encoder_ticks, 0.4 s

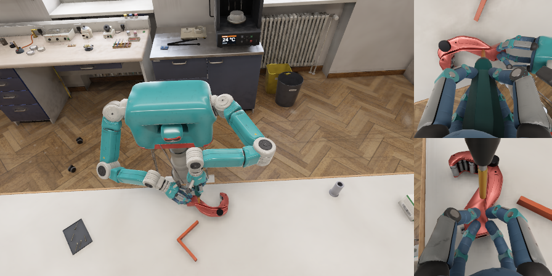R joints 32 21 -53 110 -137 52 -51, 372 75 823, 22 79 -57, 58 -58 -58, 15, tips 0 -14 123, 14 0 123, 0 14 123, -14 0 123. L joints 78 46 -61 116 -90 98 20, 386 129 960, 1 -1 -100, 42 -91 2, 25, tips 0 20 122, 19 0 123, 0 -19 123, -20 0 123. Torso joints 415. Base. Camera 956 196 1930, -67 -1 -74, 2 100 -4
2417,2283,1445,3300,493,2640,1468,15,0,-14,123,14,0,123,0,14,123,-14,0,123,2937,2571,1356,3370,1020,3157,2274,25,0,20,122,19,0,123,0,-19,123,-20,0,123,415,0,0,2048

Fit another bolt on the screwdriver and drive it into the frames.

2412,2283,1440,3288,493,2626,1459,15,0,-14,123,14,0,123,0,14,123,-15,0,123,2933,2571,1353,3368,1018,3155,2270,10,0,1,112,-9,-3,106,0,8,107,8,-3,106,415,0,0,2048
